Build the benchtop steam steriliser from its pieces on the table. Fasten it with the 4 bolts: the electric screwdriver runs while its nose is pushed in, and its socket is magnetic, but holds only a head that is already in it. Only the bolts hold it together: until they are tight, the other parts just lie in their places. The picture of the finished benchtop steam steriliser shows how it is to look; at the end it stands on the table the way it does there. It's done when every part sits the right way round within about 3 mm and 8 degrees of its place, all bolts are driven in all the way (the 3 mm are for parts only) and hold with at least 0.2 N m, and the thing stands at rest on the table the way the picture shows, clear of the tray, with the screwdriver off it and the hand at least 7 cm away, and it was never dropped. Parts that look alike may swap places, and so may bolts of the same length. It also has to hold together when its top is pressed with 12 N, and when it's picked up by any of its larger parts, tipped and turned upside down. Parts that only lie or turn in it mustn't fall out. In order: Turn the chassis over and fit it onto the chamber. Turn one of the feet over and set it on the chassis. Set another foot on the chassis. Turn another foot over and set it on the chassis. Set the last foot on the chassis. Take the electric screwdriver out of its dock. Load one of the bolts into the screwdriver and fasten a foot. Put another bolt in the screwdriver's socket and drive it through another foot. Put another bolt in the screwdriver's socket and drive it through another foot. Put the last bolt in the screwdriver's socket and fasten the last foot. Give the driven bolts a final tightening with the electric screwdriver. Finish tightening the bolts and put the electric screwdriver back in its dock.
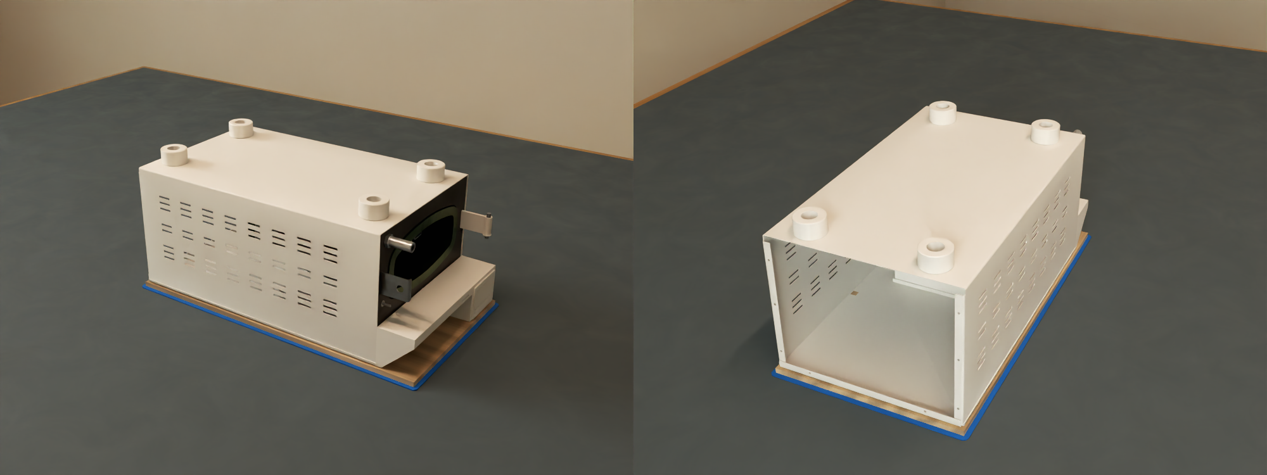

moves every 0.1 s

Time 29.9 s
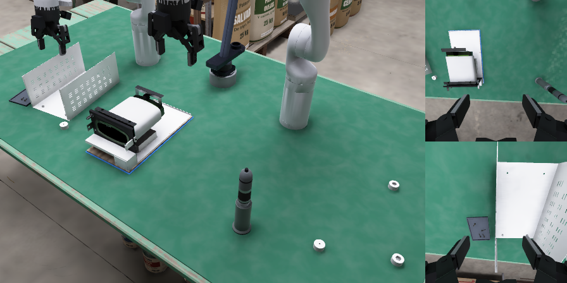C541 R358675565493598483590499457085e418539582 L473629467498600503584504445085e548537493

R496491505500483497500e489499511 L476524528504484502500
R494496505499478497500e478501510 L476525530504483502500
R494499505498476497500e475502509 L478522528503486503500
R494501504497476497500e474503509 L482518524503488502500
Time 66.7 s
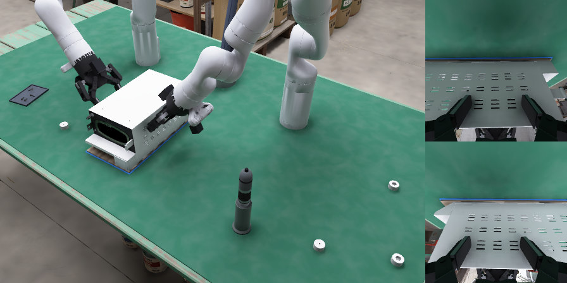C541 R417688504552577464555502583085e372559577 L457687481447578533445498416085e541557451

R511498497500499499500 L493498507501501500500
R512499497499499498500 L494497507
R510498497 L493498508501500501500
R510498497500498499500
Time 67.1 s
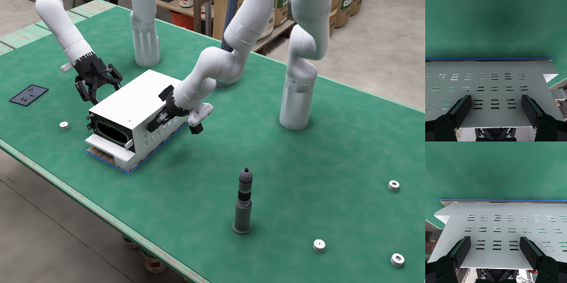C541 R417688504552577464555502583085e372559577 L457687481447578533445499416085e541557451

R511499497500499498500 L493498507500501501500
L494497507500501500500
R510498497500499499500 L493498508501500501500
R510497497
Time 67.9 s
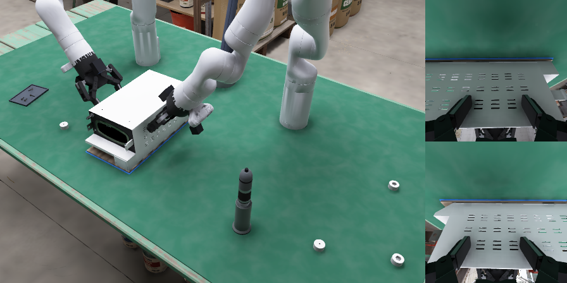C541 R417689504552578464555502583085e372559576 L457687481447578533445499416085e541557451

R511499497499499498500 L494498507501501501500
R512499497 L494497507500501500500
R510498497500498499500 L493498508501500501500
R509498497501498500500 L493499509
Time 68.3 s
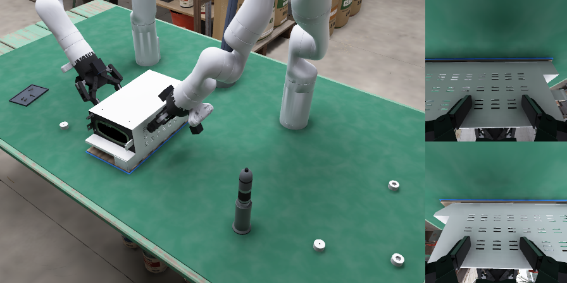C541 R417689504552577463556502583085e372559577 L457687481447578533445498416085e541557451

R511499497 L493499508
R510500497499499498500 L494498507
R508500499 L496498505
R506500501 L498498503500501500500
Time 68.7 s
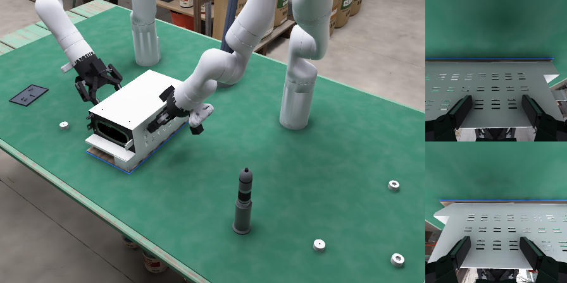C541 R417689504552577464555502583085e372559577 L457687481446577533446499416085e541558450

R503500502 L501499501500501500500
R500500503 L503499499
R497500503 L506499497
R494501504 L507500496
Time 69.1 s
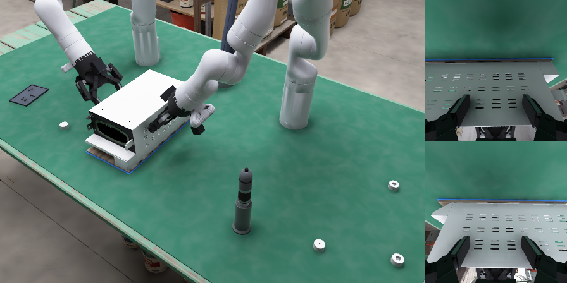C541 R418688505553577464554501584085e371560577 L458687481446577534445499417085e542557450

R493501503e496501505 L506500496
R504500499 L498500502
R506499497
hold
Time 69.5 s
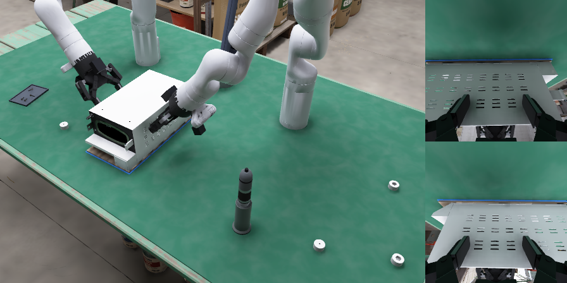C541 R418688505554576464554501584085e370560577 L458687481446577534445499417085e542557450

hold
hold
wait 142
R499499501 L501499499
R497497502 L504497498
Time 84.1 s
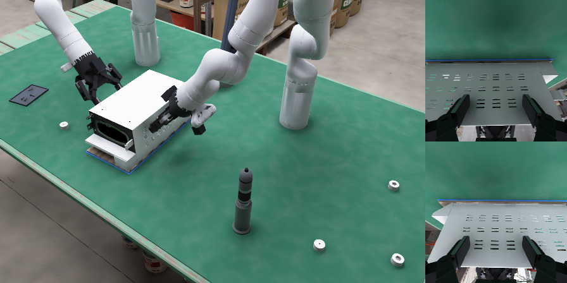C541 R417688505553577464554501584085e371560578 L459687480446577534445499416085e542557450

R493492504498499499460 L508491494498502500460
R489486506494497497460 L513483490496505500460
R486480507490495496460 L518476485493508501460
R486475508485493494463 L525473480490512500500
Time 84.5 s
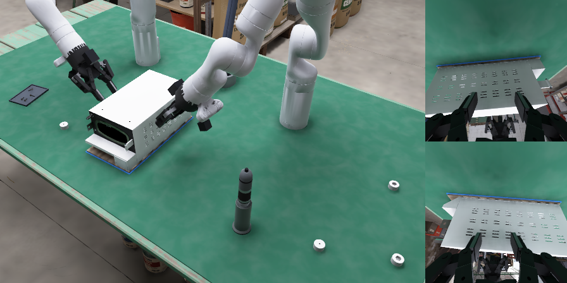C541 R413681507558571459550508586040e367559585 L465679475448579532438492422054e546550460

R486471507481491492500 L530472474488515500472
R485469507478491491500 L533475470486518500500
R485468507476491491500 L536481468486519500500
R483468507475492491500 L537485466486519499500
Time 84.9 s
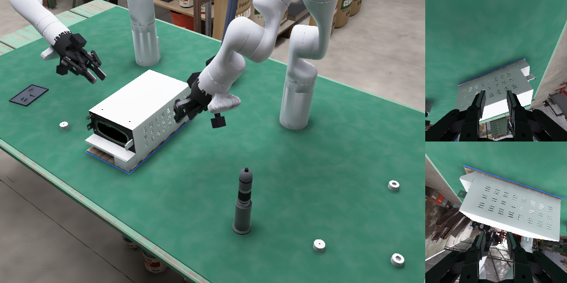C541 R407668510571549449541531586038e354568603 L479669463456585528421477443037e554542474

R482468505475493492500 L539488464487519499500
R483468505474494492500 L540490463487520499500
R483468505474495492500 L541494463488520498500
R483469505475497492500 L541497463488520498500
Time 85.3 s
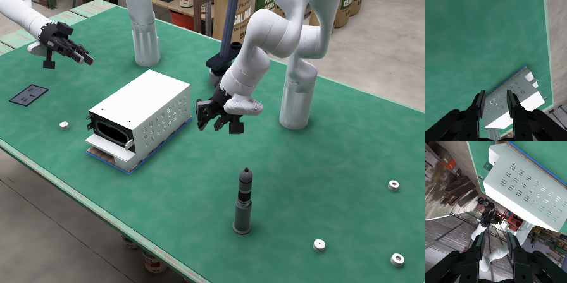C541 R400654512579521442539556573038e342583619 L496665447464591522409471472037e560540477

R486472504477498493500 L541500463489520498500
R489478504481499495500 L541502463489521498500
R491484503486499496500 L541504463490521498500e513506486
R495491501492499497500 L540506463490521497500
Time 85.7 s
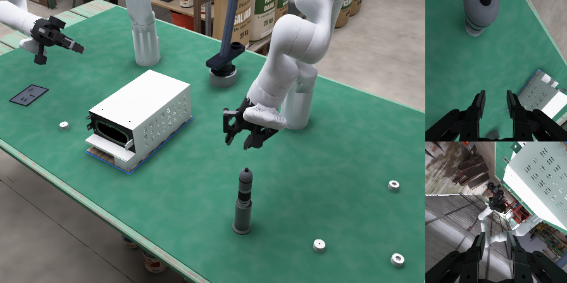C541 R395645513580502440541570558038e336596627 L514666432472594517405471506037e564542474

R498496500 L539507463490521497500
R500498500499500499500 L539509462491521497500
L541511461491521496500
L540513462492521496500
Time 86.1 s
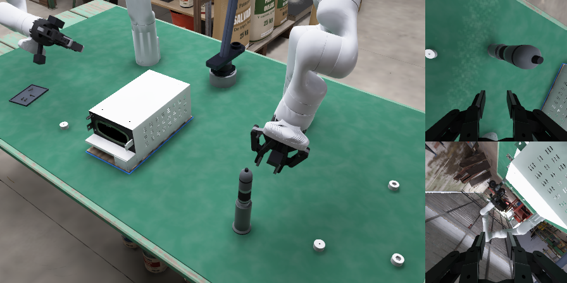C541 R395644513580500440542571557038e335598627 L530670416481598511410478538037e569545466

L539515463492521496500
L538519466492521496500
L536521467492522495500e514514479
L535524467493522495500
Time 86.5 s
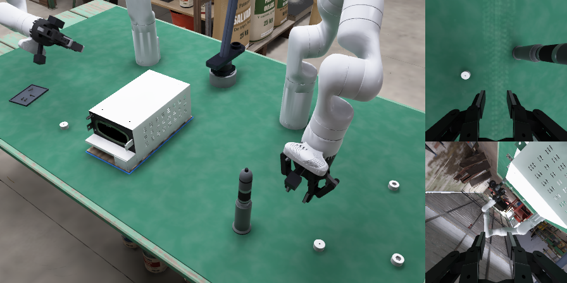C541 R395644513580500440542570557038e335599627 L545677403488599507424487563037e575551457

L531528468494521495500
L527533473495521494500
L520534479495519495500
L513530486496515496500
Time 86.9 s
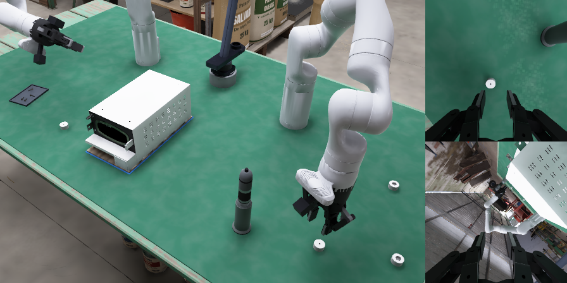C541 R395644513580500440542570557038e335599627 L557691390497600501448498585037e579559447

L508523492497511497500
L503514497498506498500
L501506499
L499501499499501499500
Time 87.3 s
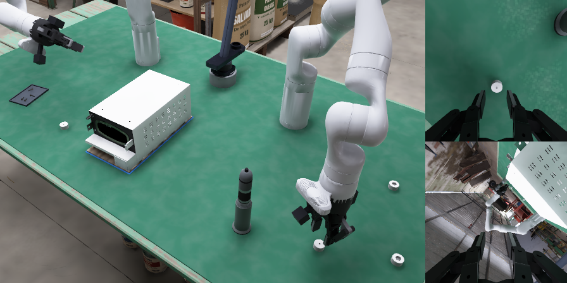C541 R395644513580500440542570557038e335598627 L559696389500600499455501589037e579562443

L500500500
hold
hold
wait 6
L500502501
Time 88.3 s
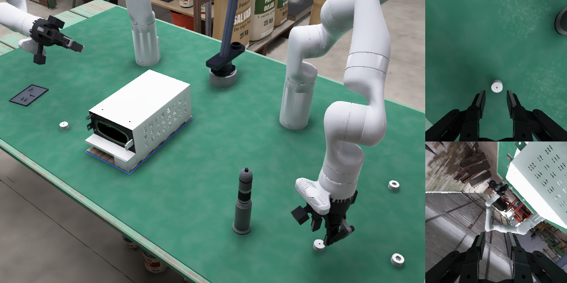C541 R395644513580500440542570557038e335599627 L559696389500600499455501590037e578562443

L500506501
L501511502
L501515502
L501516502
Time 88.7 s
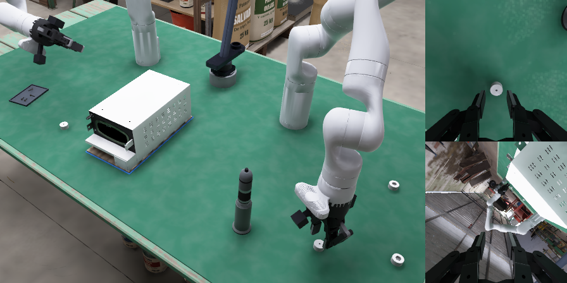C541 R395644513580500440542570557038e335599627 L559701390500600499455501590037e578564441

L500516502
L500512500
L500509500
L500506500
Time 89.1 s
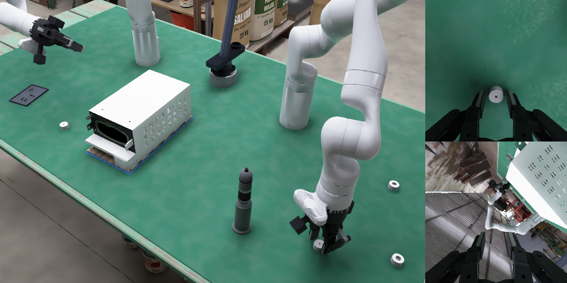C541 R395644513580500440542570557038e335599627 L559706390500600499455501589037e578566439

L500504501
hold
hold
L501500499500500500462
hold
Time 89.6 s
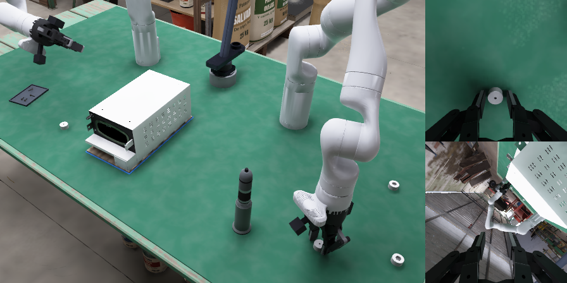C541 R395644513580500440542570557038e335599627 L559707390500600499455501590037e578567438

hold
hold
L500500500
hold
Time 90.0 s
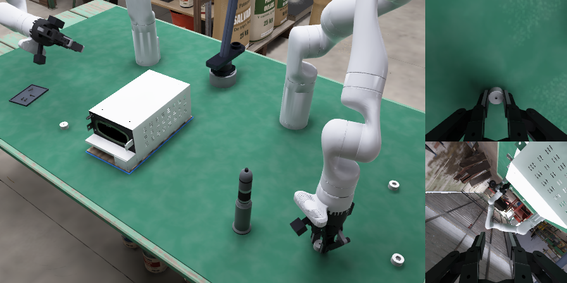C541 R395644513580500440542570557038e335599627 L559707390500600499455501589024e578567438

hold
hold
hold
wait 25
L500497500
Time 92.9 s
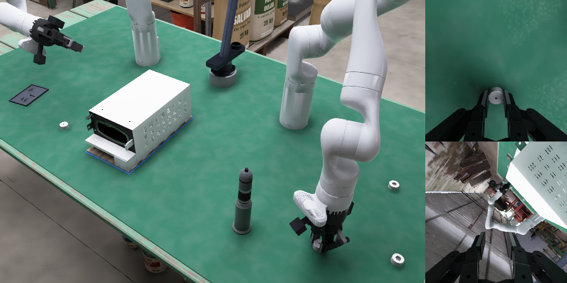C541 R395644513580500440542570557038e335599627 L559707390500600499455501590024e578567438

L499493500500500501500
L498483501501500502500
L497474503503501504500
L493464505505502507500
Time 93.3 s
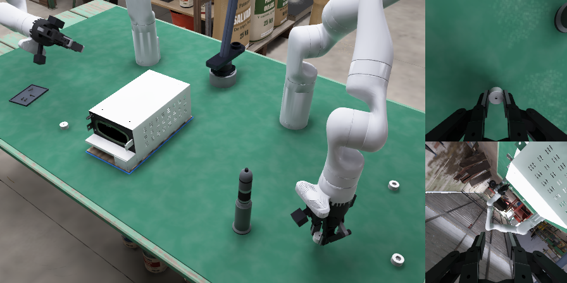C541 R395644513580500440542570557038e335599627 L558698391496600501456497590024e580564441

L489459509507502509500
L484457513508502510500
L479456516508502511500
L475458519508503512500
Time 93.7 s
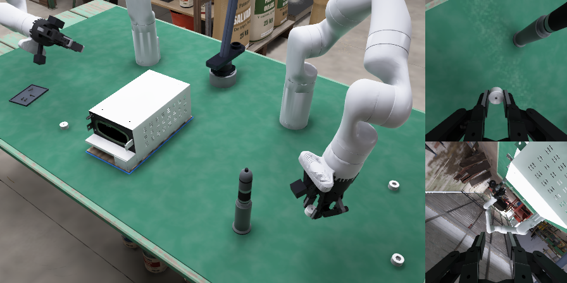C541 R395644513580500440542570557038e335599627 L551680397482598511461483590024e586559448

L472461522508503512500
L470465524509503512500
L468467524509502512500
L466470525508503513500e509500505
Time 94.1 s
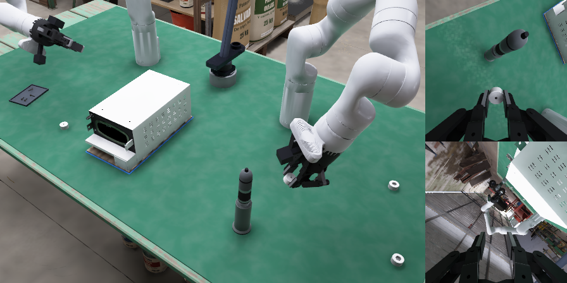C541 R395644513580500440542570557038e335599627 L540667405469593521467469589024e589557453

L465472528508503513500
L465474530508502512500
L464474532508502512500
L463476532508502513500
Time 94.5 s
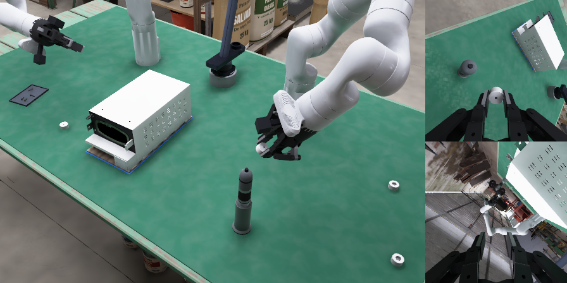C541 R395644513580500440542570557038e335599627 L523654419453582533478453586024e591555456

L461477532507502513500
L459480532507503513500
L459481531507502512500
R504500497 L459483531507502513500
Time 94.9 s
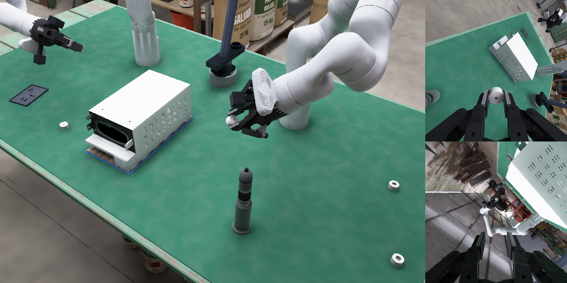C541 R395644513580500440542570557038e335599627 L508647431442571541489444582024e591555457

R508500494 L458485531507502513500e505507492
R516500489 L458487531507501513500
R522500484 L458488533507501513500
R530500479 L458489534507501513500
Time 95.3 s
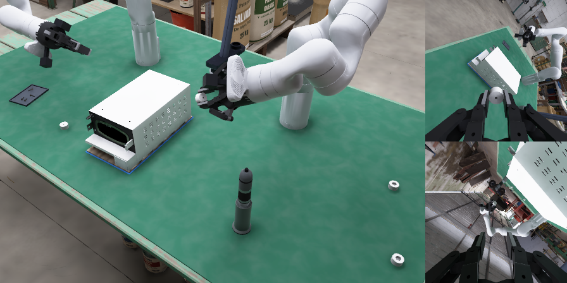C541 R403644507581500441542570557038e334599623 L488640446431553549503434575024e592557453

R532499476e495508479 L458492533506501513500
R535499475 L458494533506501513500
R535500474 L458494533506501513500
R535501475 L458496533506500513500
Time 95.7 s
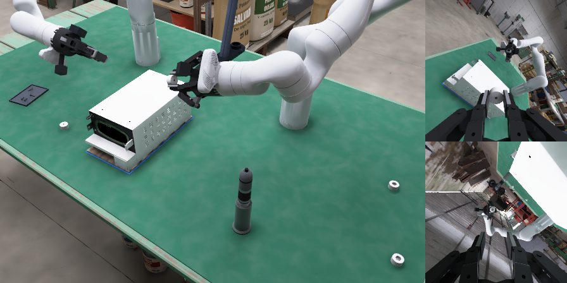C541 R417644496581500441542570557038e332603612 L470637460424535555517430569024e591564444

R533501476 L458499533506500513500
R529501480 L459502533506500512500
R522500485 L460505531506500512500
R513500490 L461509529506500512500
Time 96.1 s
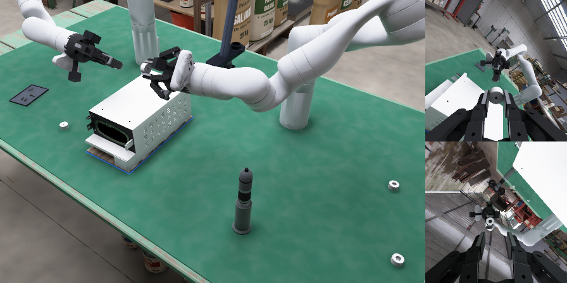C541 R428645489581500441542570557038e331608601 L453638473420517558531429563024e585581428

R507500495 L464514527506499512500
R502500497500501500500 L470515523505499510500
L478515518504499508500
L486511510502500505500
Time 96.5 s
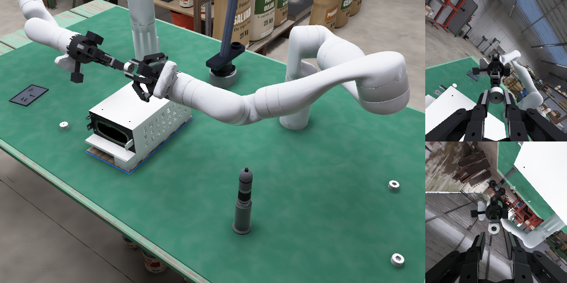C541 R429644488580500440542570557038e331609599 L441643482419502558540429558024e577610413

L493507506502500503500
hold
L499501501500500500500
hold
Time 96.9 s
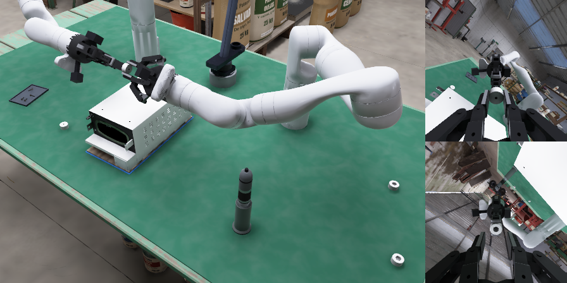C541 R429644488580500440542570557038e331609599 L440644483419500558541429557024e575617411

hold
hold
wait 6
R502500499
R504500498
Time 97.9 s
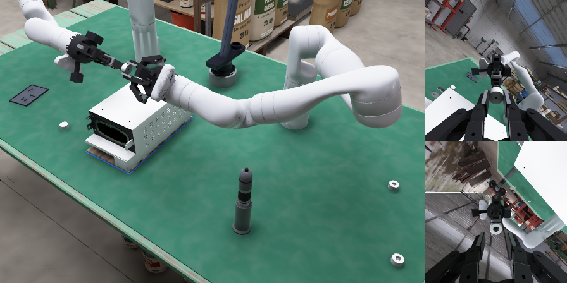C541 R429645488580500440542570557038e331609599 L440644482419500558541429558024e575616411

R507500496
R509500494
R511500492
R510499492
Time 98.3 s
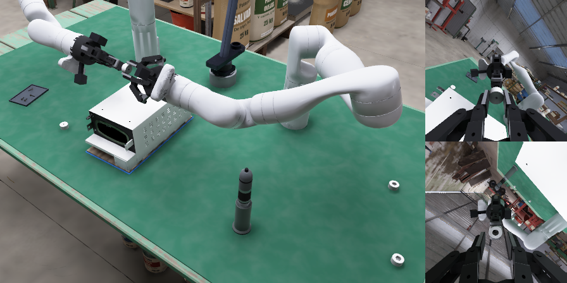C541 R433644485580500440542570557038e330611595 L440644482419500558541429558024e575616411

R508500493
R507500495
R504500496
R501500498
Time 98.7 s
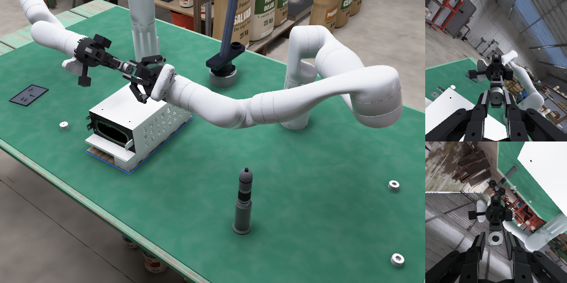C541 R436644483580500440542570557038e331613592 L440644482419500558541430558024e575616411

hold
R501500500500500500462
R500500500
hold
